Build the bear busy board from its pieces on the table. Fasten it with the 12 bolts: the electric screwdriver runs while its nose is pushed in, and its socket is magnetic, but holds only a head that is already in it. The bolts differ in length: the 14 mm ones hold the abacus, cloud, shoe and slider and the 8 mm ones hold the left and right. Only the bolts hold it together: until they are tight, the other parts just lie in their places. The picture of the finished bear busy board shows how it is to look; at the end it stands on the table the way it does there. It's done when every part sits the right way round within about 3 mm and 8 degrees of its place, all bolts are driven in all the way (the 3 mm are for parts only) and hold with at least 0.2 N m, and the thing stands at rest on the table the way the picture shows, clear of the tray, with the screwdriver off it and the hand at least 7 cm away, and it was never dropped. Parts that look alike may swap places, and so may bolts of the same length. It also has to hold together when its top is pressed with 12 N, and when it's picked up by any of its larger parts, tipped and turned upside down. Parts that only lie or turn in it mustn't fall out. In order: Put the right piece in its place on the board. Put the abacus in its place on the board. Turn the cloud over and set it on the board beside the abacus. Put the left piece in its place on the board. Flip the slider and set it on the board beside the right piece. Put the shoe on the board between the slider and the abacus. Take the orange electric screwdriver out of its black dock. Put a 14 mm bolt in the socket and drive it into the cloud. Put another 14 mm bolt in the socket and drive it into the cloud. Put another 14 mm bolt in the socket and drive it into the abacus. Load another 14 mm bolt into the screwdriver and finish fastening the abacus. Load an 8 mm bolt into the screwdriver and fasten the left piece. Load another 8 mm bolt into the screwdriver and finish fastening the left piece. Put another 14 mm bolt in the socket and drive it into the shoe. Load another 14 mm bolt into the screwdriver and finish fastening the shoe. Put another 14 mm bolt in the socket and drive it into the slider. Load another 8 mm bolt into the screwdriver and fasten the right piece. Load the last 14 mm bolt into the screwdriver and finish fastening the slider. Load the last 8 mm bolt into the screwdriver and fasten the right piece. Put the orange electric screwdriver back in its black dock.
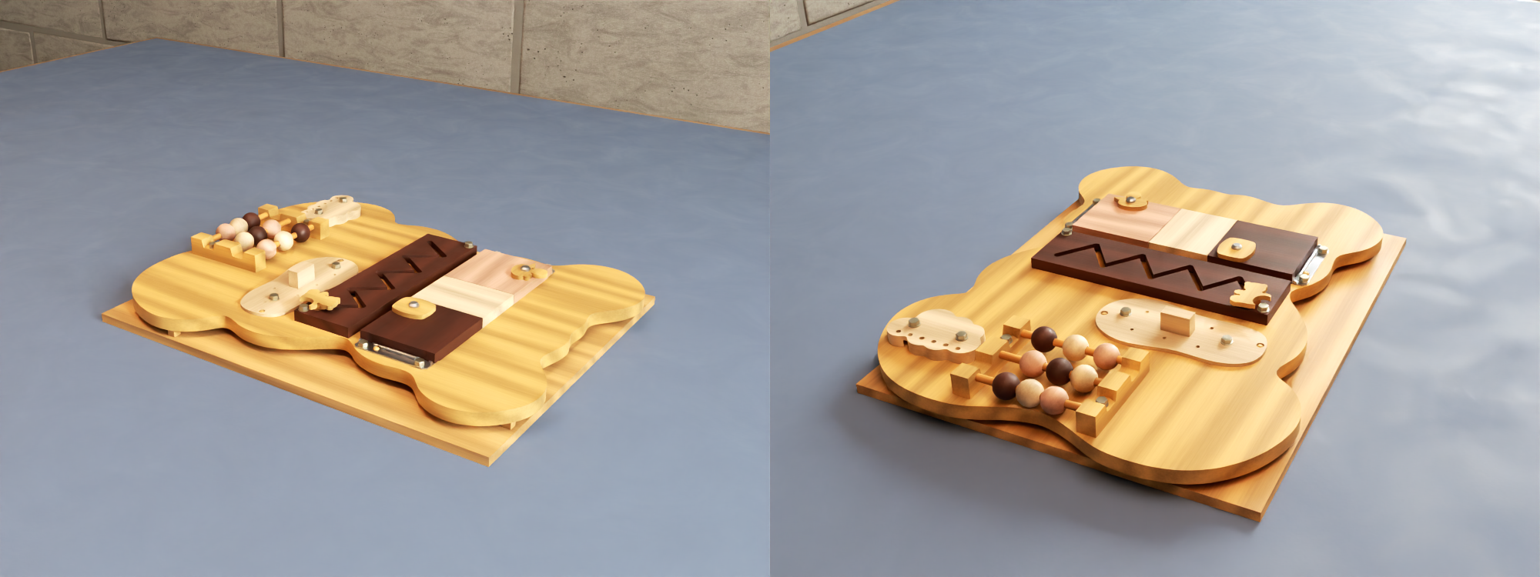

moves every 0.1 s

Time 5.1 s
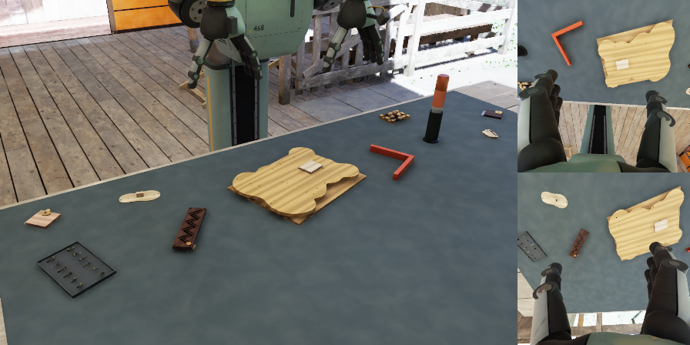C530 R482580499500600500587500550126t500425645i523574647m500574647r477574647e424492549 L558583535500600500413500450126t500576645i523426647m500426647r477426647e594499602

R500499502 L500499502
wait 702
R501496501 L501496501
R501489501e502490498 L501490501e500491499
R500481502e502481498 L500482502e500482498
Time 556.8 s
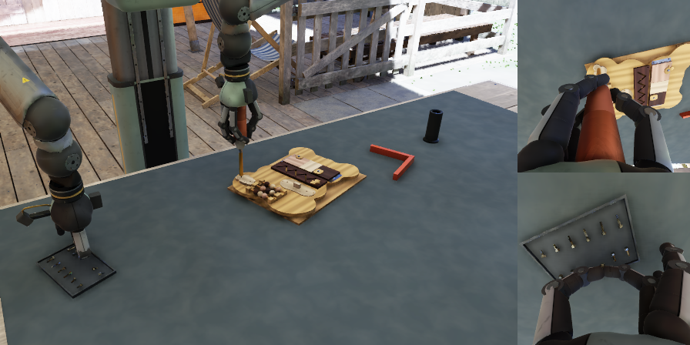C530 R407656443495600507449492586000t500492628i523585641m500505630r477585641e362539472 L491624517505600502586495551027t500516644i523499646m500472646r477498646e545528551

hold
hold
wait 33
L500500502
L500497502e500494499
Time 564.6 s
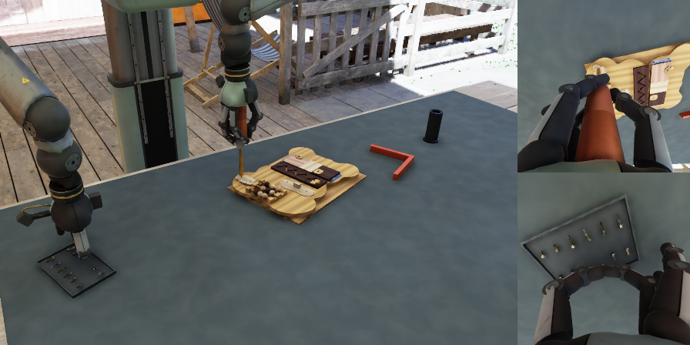C530 R407656443495600507449492586000t500493628i523586641m500506630r477586641e362539472 L491624517505600502586495551027t500516644i523499646m500472646r477498646e545530552

L499501502
hold
L499502501
hold
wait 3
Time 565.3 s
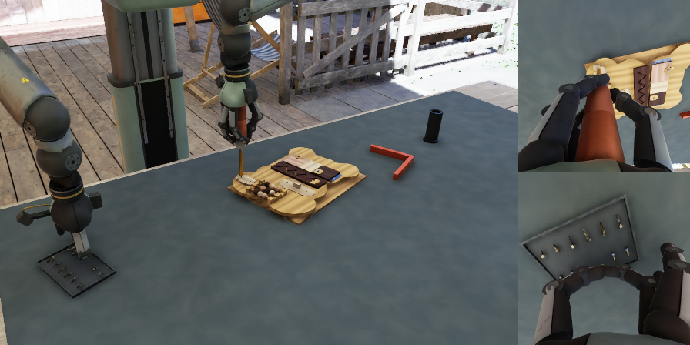C530 R407656443495600507449492586000t500493628i523586641m500506630r477586641e362539472 L491624517505600502586495551027t500516644i523499646m500472646r477498646e545530552

L500502502
hold
hold
hold
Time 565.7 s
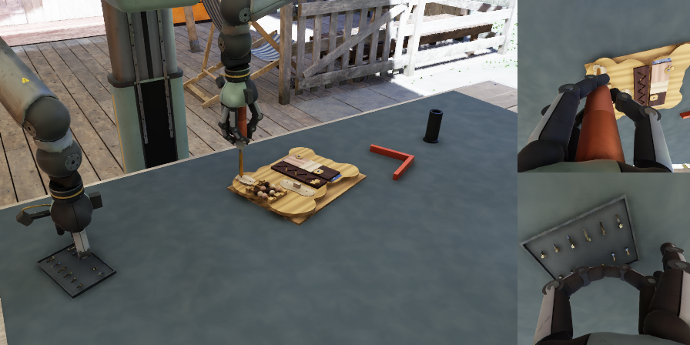C530 R407656443495600507449492586000t500493628i523586641m500506630r477586641e362539472 L491624517505600502586495551027t500516644i523499646m500472646r477498646e545530552

Lr500501499
hold
hold
Lr500501500
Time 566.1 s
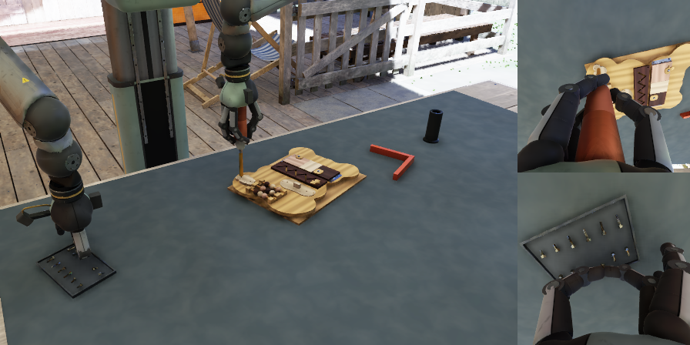C530 R407656443495600507449492586000t500493628i523586641m500506630r477586641e362539472 L491624517505600502586495551027t500516644i523499646m500472646r477498646e545530552

hold
hold
L499502501
hold
